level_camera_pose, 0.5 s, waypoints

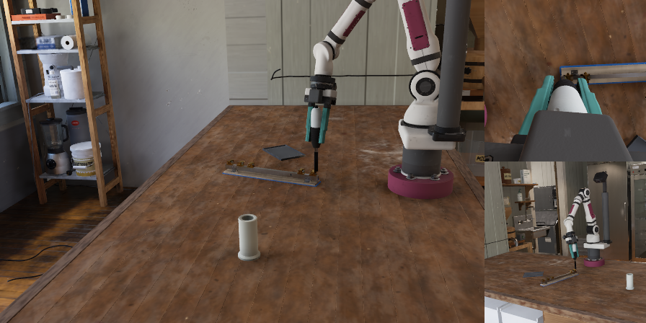R 191 376 1346, -15 96 -21, -81 0 59, 30. Camera 516, -1 31 95, 100 4 0
R548594587485596479419500559030

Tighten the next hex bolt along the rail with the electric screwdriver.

R548595587485597479418500558000
